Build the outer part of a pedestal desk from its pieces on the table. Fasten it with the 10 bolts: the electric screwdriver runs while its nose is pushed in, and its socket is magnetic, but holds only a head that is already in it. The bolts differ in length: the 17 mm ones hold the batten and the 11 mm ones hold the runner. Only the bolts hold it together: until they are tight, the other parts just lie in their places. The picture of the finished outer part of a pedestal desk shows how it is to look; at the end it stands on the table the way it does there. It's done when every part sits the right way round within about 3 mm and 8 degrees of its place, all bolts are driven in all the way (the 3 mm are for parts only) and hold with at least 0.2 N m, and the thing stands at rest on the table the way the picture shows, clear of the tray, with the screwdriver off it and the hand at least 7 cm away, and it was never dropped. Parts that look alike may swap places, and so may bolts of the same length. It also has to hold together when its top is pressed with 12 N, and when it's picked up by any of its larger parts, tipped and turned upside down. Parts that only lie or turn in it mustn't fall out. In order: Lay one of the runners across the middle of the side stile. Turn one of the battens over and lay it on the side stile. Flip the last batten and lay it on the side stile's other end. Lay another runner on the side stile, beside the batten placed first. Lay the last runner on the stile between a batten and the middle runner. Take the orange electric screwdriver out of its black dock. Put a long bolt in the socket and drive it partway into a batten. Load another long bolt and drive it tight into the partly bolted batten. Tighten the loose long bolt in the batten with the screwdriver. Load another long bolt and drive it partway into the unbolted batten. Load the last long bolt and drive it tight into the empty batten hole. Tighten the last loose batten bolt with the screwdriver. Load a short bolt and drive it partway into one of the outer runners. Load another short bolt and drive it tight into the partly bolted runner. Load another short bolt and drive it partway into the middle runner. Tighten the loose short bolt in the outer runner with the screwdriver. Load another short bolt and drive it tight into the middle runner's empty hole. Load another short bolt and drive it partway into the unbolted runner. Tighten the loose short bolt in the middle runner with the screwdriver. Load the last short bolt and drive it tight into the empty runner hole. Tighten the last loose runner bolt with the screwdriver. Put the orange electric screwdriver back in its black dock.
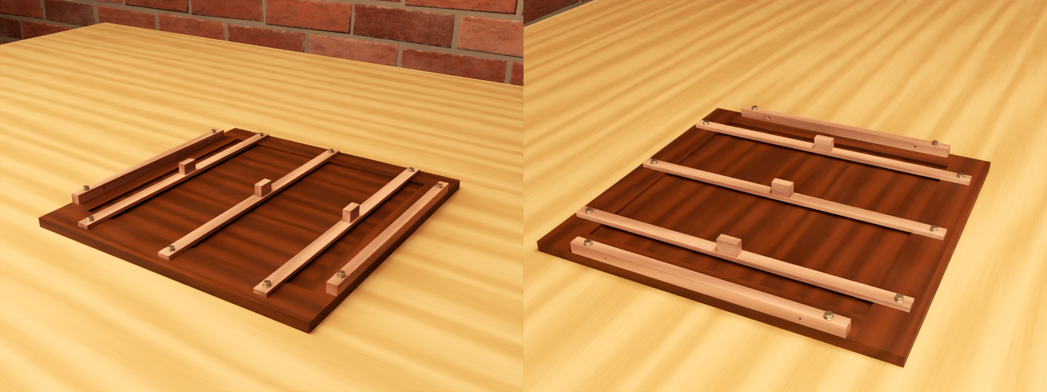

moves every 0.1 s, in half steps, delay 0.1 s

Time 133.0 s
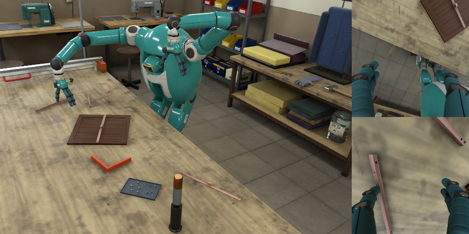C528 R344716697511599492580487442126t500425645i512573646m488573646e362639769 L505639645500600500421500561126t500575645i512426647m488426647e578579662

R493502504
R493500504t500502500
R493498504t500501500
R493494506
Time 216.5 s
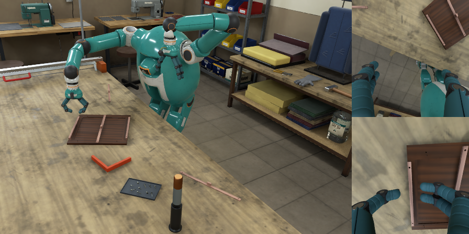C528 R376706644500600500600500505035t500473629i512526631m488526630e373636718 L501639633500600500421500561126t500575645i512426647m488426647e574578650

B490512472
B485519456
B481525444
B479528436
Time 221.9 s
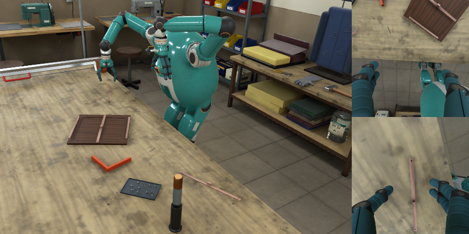C528 R395707775500600500598500519075t500456646i512548648m488547648e420614836 L490639633500600500446500584126t500575645i512426647m488426647e564578625

Rt500506499i500493499m500494499
Rt500510499i500490499m500490499
Rt500510499i500489499m500489499
Rt500510498i500489499m500489499
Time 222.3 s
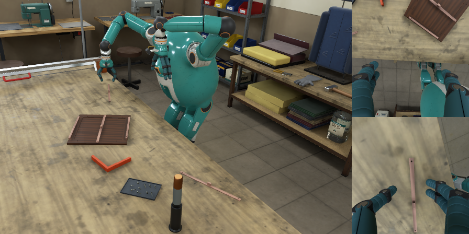C528 R395708775500600500598500519053t500466645i512536646m488536646e419614836 L490639633500600500446500584126t500575645i512426647m488426647e564578625

Rt500510498i500490499m500490499
Rt500509499i500491499m500491499
Rt500508499i500492499m500492499
Rt500507499i500493499m500493499
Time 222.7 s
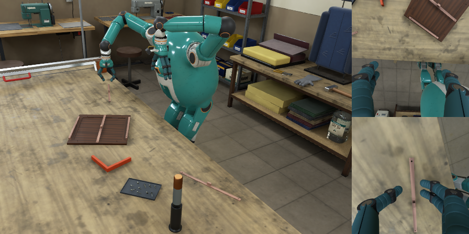C528 R395708775500600500598500519031t500477643i512526645m488525645e419614836 L490639633500600500446500584126t500575645i512426647m488426647e564578625

Rt500493502i500502501m500503501
hold
Rm500505502
Rt500497501
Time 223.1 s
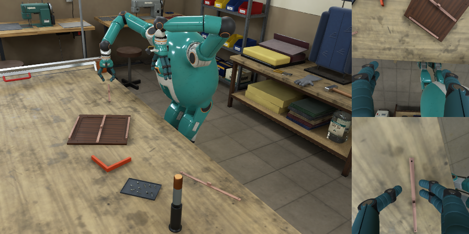C528 R395707775500600500598500519037t500472645i512526646m488527646e419614836 L490639633500600500446500584126t500575645i512426647m488426647e564578625

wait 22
Rt500495500i500506501m500505500
Rt500486500i500514501m500513500
Rt500479500i500522500m500521500
hold
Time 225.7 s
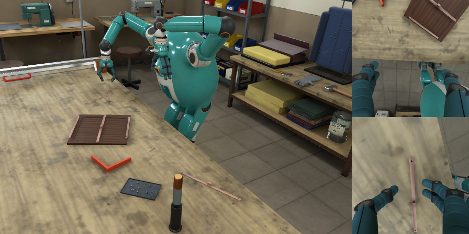C528 R395708775500600500598500519056t500463646i512535647m488536647e419614836 L490639633500600500446500584126t500575645i512426647m488426647e564578625

hold
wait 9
Rt500502500i500499500m500499500
Rt500511500i500490500m500491500
Rt500513500i500487500m500488500
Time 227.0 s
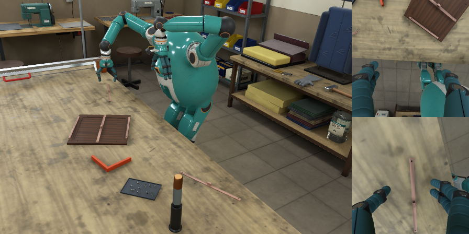C528 R395708775500600500598500519081t500451645i512549646m488549647e419614836 L490639633500600500446500584126t500575645i512426647m488426647e564578625

Rt500510500i500488500m500488500
Rt500506500i500488500m500488500
Rt500510500i500489500m500489500
Rt500504500i500498500m500498500
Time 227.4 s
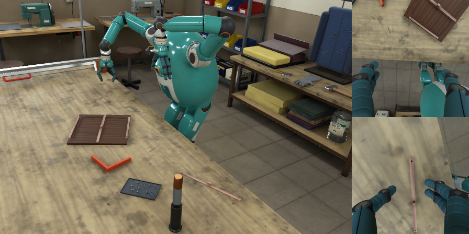C528 R395708775500600500598500519054t500463645i512534646m488535647e419614836 L490639633500600500446500584126t500575645i512426647m488426647e564578625

Rt500508499i500495499m500495499
Rt500512497i500491498m500491498
hold
Rt500509498i500492499m500492499
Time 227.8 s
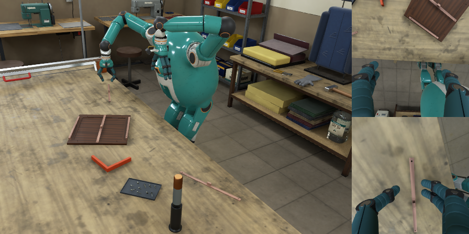C528 R395708775500600500598500519039t500472645i512528646m488529646e419614836 L490639633500600500446500584126t500575645i512426647m488426647e564578625

Rt500494502i500503502m500503501
Ri500505502
Rt500493502
hold
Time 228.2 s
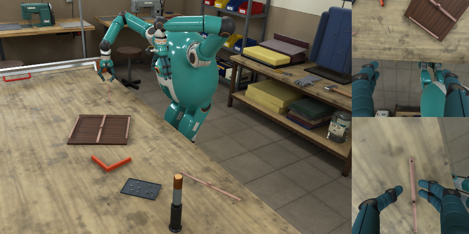C528 R395708775500600500598500519035t500474645i512525646m488526646e419614836 L490639633500600500446500584126t500575645i512426647m488426647e564578625

hold
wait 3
R500500500500498500500t500503500i500497500m500497500
R502508501t500504499i500496499
R503516503501500498500t500511497i500491498m500492498
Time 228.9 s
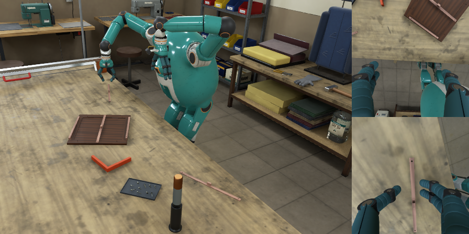C528 R395708775500600500598500520036t500473645i512526647m488526646e419614836 L490639633500600500446500584126t500575645i512426647m488426647e564578625

R505528503501500496500t500518494i500486496m500487496
R505540505501498496500t500518494i500485496m500485496
R506540507503498495500t500514495i500488497m500487497
R505534505501500496500t500511496i500489497m500489497
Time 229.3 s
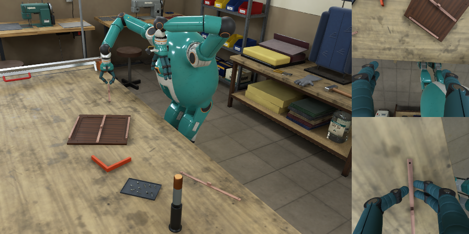C528 R396716776504600501598496520001t500492639i512510642m488511642e417618834 L490639633500600500446500584126t500575645i512426647m488426647e564578625

R502522501500500498500t500509498i500491498m500491498
R500512500t500507499i500492499m500493499
Rt500504500i500495499
Rt500486507i500510505m500509505
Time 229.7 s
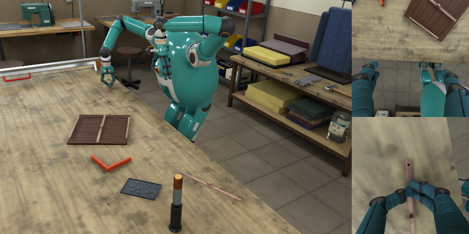C528 R397719776505600501598495521000t500498639i512505642m488506642e416619834 L490639633500600500446500584126t500575645i512426647m488426647e564578625

Ri500510504
hold
hold
hold
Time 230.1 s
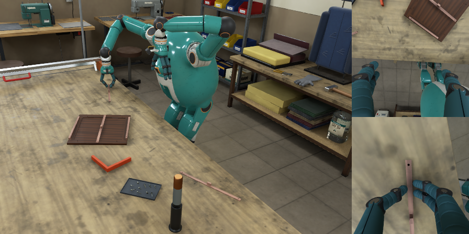C528 R397719776505600501598495520013t500484645i512514646m488514647e416619834 L490639633500600500446500584126t500575645i512426647m488426647e564578625

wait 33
R500502500
R500506502
R500508502
R500506502
R500500500
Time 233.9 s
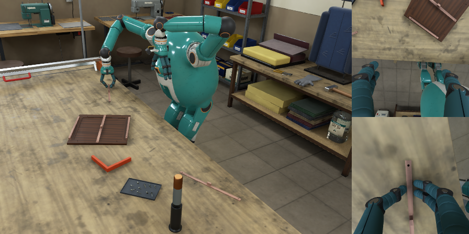C528 R397720776505600501598495520013t500484645i512514646m488514647e416620834 L490639633500600500446500584126t500575645i512426647m488426647e564578625

hold
R500500500t500499501
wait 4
Rt500502500i500499500m500498500
R500504500t500503499i500498499m500497499
R500508500t500510496i500493497m500492497
R500510500501500498500t500516493i500488495m500488495
